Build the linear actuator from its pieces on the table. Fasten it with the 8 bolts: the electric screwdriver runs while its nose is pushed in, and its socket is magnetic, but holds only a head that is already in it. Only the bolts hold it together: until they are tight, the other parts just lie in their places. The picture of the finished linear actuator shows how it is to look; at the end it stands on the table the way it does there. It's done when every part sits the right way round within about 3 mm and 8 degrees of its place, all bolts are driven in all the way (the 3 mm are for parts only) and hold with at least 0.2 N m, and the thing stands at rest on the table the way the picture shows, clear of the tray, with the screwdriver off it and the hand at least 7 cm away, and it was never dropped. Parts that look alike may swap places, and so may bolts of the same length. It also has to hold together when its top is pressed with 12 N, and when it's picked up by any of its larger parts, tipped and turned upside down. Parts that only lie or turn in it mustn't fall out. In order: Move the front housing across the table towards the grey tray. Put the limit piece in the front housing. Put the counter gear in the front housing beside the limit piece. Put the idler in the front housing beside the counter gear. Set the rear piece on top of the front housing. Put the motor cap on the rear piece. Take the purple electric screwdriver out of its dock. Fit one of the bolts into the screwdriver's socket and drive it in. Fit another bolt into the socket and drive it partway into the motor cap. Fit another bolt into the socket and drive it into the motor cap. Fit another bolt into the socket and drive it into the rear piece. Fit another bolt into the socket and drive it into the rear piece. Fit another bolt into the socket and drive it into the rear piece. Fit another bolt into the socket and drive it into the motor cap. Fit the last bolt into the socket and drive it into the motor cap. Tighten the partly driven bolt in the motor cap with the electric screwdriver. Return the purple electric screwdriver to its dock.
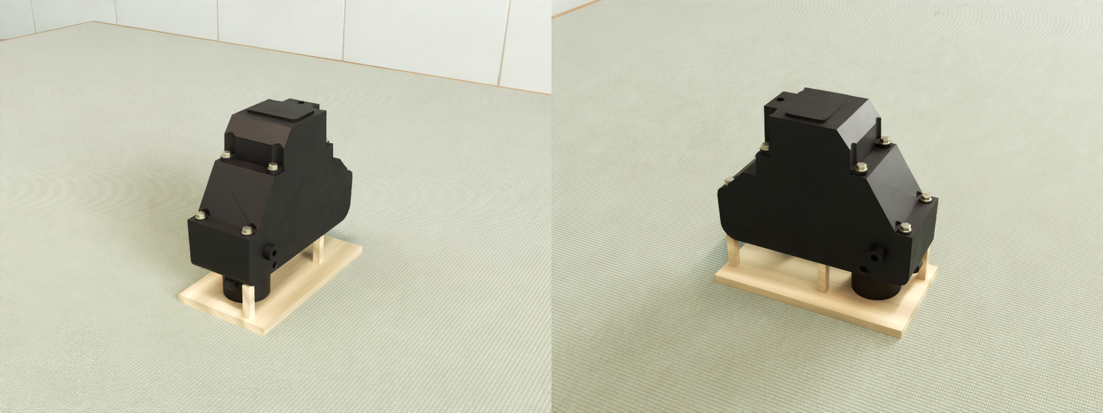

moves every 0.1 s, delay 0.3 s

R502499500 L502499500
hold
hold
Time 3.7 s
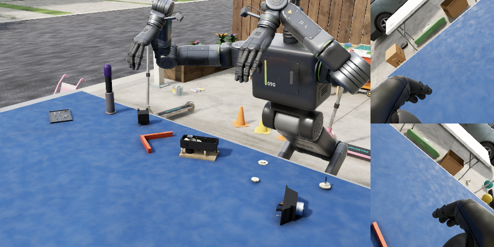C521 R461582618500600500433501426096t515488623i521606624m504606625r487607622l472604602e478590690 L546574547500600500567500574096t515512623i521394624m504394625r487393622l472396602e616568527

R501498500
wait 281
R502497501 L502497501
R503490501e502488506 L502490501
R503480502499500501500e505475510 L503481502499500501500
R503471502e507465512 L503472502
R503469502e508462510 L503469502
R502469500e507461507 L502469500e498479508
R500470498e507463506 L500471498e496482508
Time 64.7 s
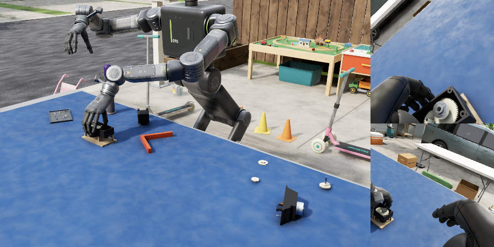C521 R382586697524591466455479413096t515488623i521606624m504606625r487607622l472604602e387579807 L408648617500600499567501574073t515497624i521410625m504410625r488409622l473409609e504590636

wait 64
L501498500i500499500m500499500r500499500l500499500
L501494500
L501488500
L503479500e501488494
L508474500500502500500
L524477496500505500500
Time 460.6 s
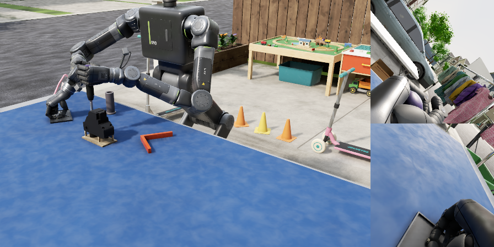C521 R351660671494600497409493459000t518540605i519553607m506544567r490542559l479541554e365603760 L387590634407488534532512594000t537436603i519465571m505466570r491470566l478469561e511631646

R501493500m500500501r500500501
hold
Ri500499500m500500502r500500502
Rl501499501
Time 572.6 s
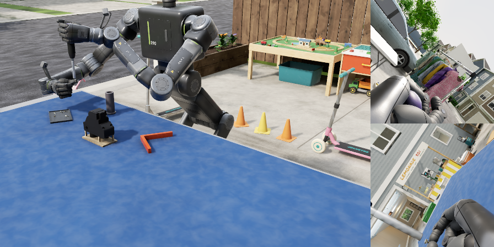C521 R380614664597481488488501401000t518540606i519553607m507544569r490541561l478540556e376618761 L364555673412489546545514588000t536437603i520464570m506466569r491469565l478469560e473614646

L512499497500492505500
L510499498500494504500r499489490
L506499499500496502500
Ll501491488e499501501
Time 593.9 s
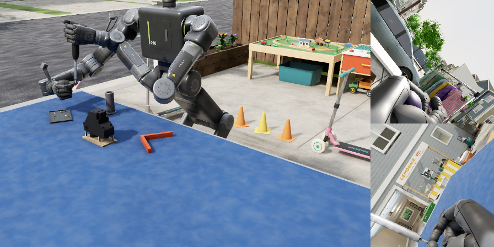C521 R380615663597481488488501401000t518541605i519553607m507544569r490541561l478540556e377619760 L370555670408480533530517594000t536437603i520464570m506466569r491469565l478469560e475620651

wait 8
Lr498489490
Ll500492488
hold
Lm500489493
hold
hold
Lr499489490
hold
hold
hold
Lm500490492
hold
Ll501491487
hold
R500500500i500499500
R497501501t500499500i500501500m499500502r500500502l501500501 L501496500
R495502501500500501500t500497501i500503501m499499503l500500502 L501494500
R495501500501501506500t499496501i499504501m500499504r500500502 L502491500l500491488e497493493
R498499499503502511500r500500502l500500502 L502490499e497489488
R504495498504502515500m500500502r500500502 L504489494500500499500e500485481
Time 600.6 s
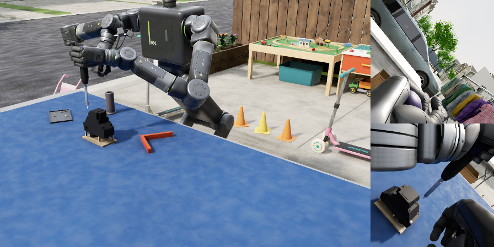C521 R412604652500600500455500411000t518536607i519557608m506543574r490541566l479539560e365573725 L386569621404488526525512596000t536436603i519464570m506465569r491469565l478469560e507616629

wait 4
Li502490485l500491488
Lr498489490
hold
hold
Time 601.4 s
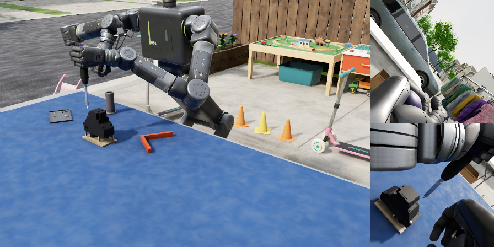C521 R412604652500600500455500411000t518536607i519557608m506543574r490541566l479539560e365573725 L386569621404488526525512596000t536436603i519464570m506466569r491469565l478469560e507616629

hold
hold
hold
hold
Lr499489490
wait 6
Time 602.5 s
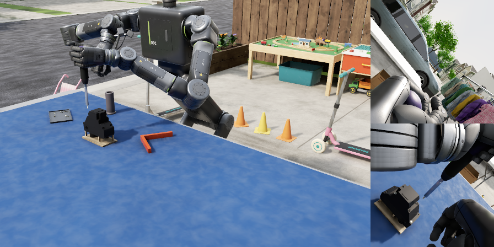C521 R412604652500600500455500411000t518536607i519557608m506543574r490541566l479539560e365573725 L386569621404488526525512596000t536437603i520464570m506466569r491469565l478469560e507616629

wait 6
L500500501
L499504501m499490492
L499509501
L500513501e503506505
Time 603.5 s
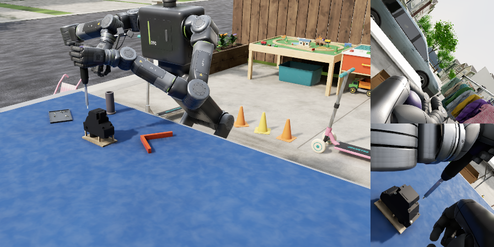C521 R412604652500600500455500411000t518536607i519557608m506543574r490541566l479539560e365573725 L386569621404488526525512596000t536437603i520464570m506466569r491469565l478469560e507616629

L501513501r499489490
L502510501
L503505501
Lm500490492
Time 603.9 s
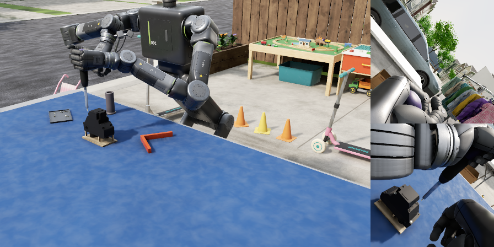C521 R412604652500600500455500411000t518536607i519557608m506543574r490541566l479539560e365573725 L386572621404488526525512596000t536437603i520464570m505466569r491469565l478469560e507618631

hold
hold
Ll500492487
hold
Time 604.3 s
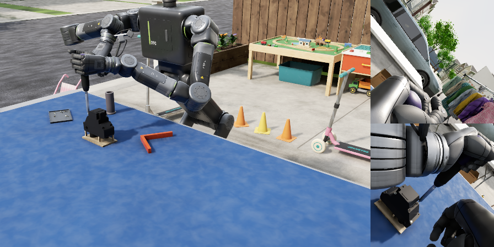C521 R412604652500600500455500411000t518536607i519557608m506543574r490541566l479539560e365573725 L386576620404488526525512596000t536437603i520464570m505466569r491469565l478469560e509620632

hold
hold
hold
Lm500490492
hold
Ll501491488
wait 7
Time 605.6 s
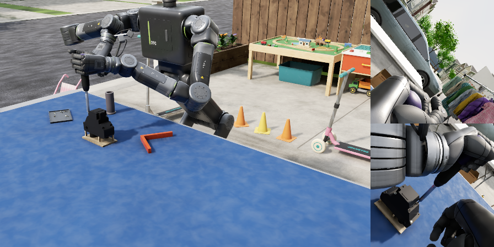C521 R412604652500600500455500411000t518536607i519557608m506543574r490541566l479539560e365573725 L386576620404488526525512596000t536437603i520464570m506466569r491469565l478469560e509620632

hold
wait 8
Lr499489491
Ll500491489
hold
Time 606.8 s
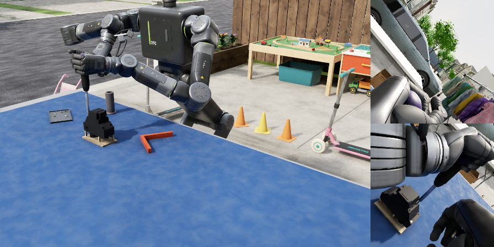C521 R412604652500600500455500411000t518536607i519557608m506543574r490541566l479539560e365573725 L386576620404488526525512596000t536437603i520464570m505466569r491469565l478469560e509620632

hold
hold
hold
hold
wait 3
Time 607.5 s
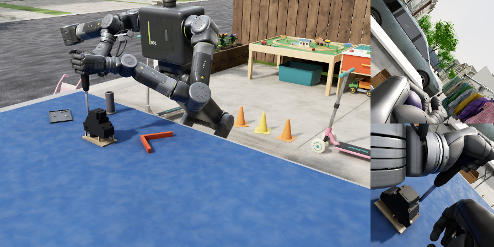C521 R412604652500600500455500411000t518536607i519557608m506543574r490541566l479539560e365573725 L386576620404488526525512596000t536437603i520464570m505466569r491469565l478469560e509620632

hold
Lr499489490
L501499502
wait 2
L501499501
L501500501m500489493
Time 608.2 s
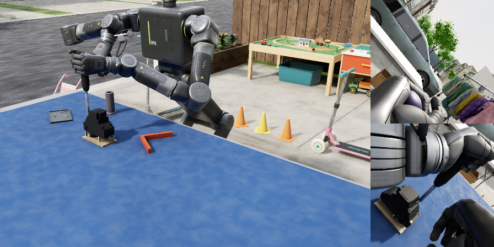C521 R412604652500600500455500411000t518536607i519557608m506543574r490541566l479539560e365573725 L387576621404488526525512596000t536437603i520464570m505466569r491469565l478469560e509620632

L501500500
L501500500
L501500501r498489490
Lm500490492
L501500502
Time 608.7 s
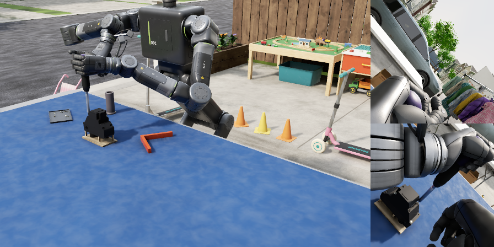C521 R412604652500600500455500411000t518536607i519557608m506543574r490541566l479539560e365573725 L387577621404488526525512596000t536437603i520464570m506465569r491469565l478469560e509620633

Ll500492488
L500500502
L500500501
hold
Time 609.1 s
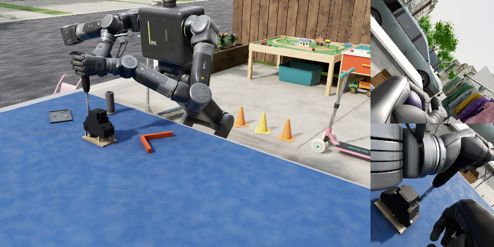C521 R412604652500600500455500411000t518536607i519557608m506543574r490541566l479539560e365573725 L387577620404488526525512596000t536437603i520464570m506466569r491469565l478469560e509621633

L501500501
Lr499489490
L500500501
hold
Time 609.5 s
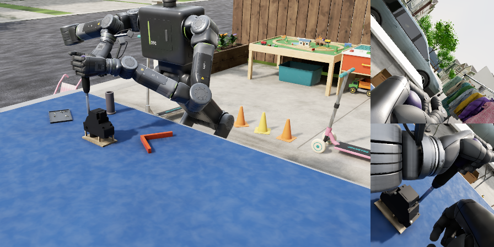C521 R412604652500600500455500411000t518536607i519557608m506543574r490541566l479539560e365573725 L387578621404488526525512596000t536437603i520464570m506466569r491469565l478469560e509621633

hold
hold
hold
hold
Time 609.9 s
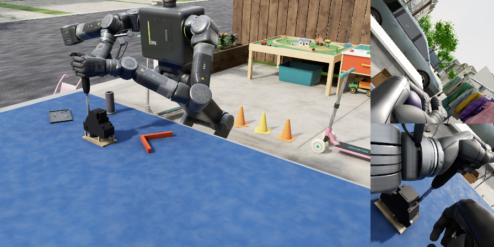C521 R412604652500600500455500411000t518536607i519557608m506543574r490541566l479539560e365573725 L387578620404488526525512596000t536437603i520464570m505466569r491469565l478469560e509621634

Lm499490492
hold
hold
hold
Lm500490492
hold
hold
hold
hold
Ll501491487
Lr499489490
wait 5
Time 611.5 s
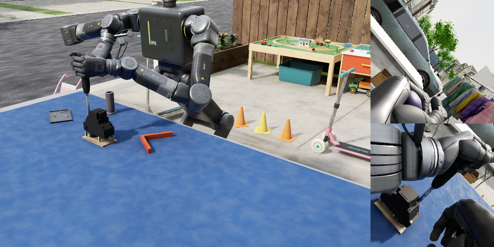C521 R412604652500600500455500411000t518536607i519557608m506543574r490541566l479539560e365573725 L387578620404488526525512596000t536437603i520464570m505466569r491469565l478469560e509621634

Ll500491488
hold
hold
Lm500490492
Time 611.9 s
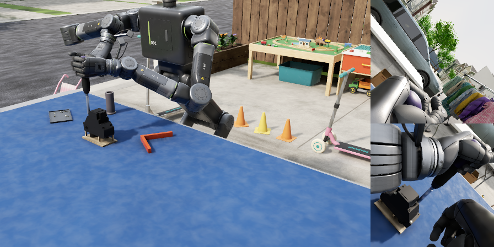C521 R412604652500600500455500411000t518536607i519557608m506543574r490541566l479539560e365573725 L387578620404488526525512596000t536437603i520464570m505466569r491469565l478469560e509621634

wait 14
L500501502
L500504503
L500506502
L499508501
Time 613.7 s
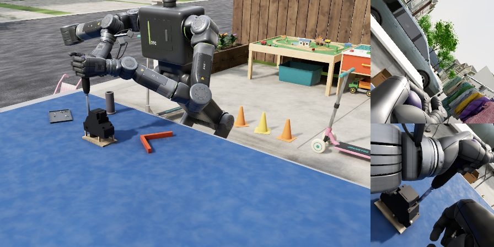C521 R412604652500600500455500411000t518536607i519557608m506543574r490541566l479539560e365573725 L387578620404488526525512596000t536437603i520464570m505466569r491469565l478469560e509621634

hold
L499506500
L500506500
L500507500
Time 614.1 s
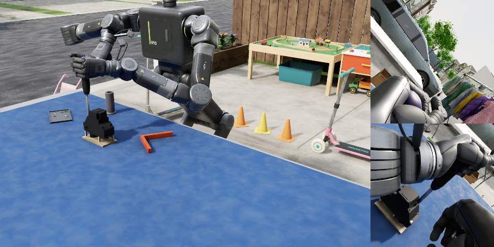C521 R412604652500600500455500411000t518536607i519557608m506543574r490541566l479539560e365573725 L387580621404489527525513596000t536437603i520464570m506466569r491469565l478469560e509622634

hold
hold
hold
hold
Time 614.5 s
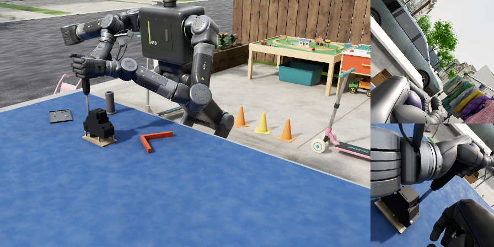C521 R412604652500600500455500411000t518536607i519557608m506543574r490541566l479539560e365573725 L386580621404489527525513596000t536437603i520464570m506466569r491469565l478469560e509622634

hold
Le491523529
L501507499
hold
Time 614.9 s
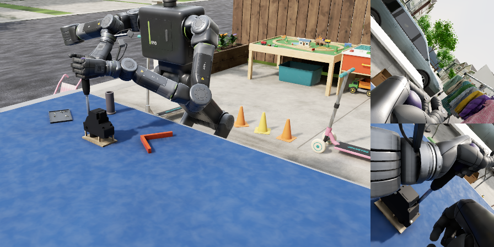C521 R412604652500600500455500411000t518536607i519557608m506543574r490541566l479539560e365573725 L386580621404490527525513596000t536437603i520464570m506466569r491469565l478469560e509622634

Lm500489493
hold
L500507499
L500508499
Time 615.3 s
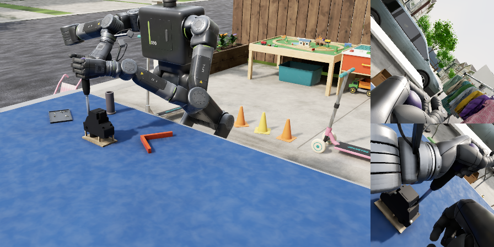C521 R412604652500600500455500411000t518536607i519557608m506543574r490541566l479539560e365573725 L386580622404489527525513596000t536437603i520464570m506466569r491469565l478469560e507627641

hold
hold
hold
hold
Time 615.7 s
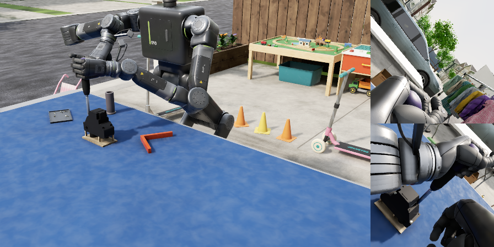C521 R412604652500600500455500411000t518536607i519557608m506543574r490541566l479539560e365573725 L386580621404489527525513596000t536437603i520464570m506465569r491469565l478469560e507627641

Lm499490492
L500508499
Ll500491489
hold
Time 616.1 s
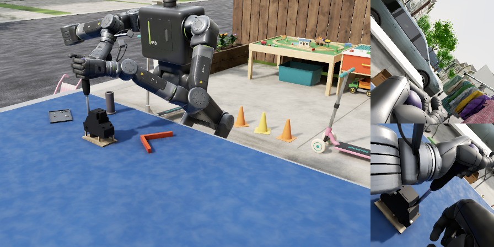C521 R412604652500600500455500411000t518536607i519557608m506543574r490541566l479539560e365573725 L386581621404489527525513596000t536437603i520464570m506465569r491469565l478469560e507627641

hold
hold
hold
Lm500490492
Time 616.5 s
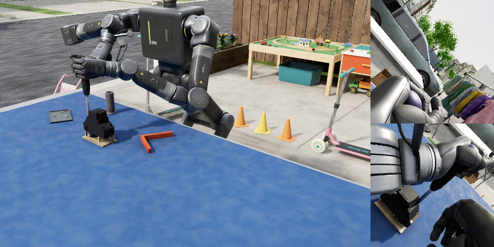C521 R412604652500600500455500411000t518536607i519557608m506543574r490541566l479539560e365573725 L386581622404490527525513596000t536437603i520464570m505466569r491469565l478469560e507627641

hold
hold
L501508499
hold
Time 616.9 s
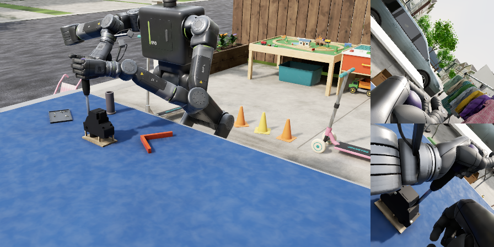C521 R412604652500600500455500411000t518536607i519557608m506543574r490541566l479539560e365573725 L386581621404490527525513596000t536437603i520464570m505466569r491469565l478469560e507627641

Ll500491488
hold
hold
hold
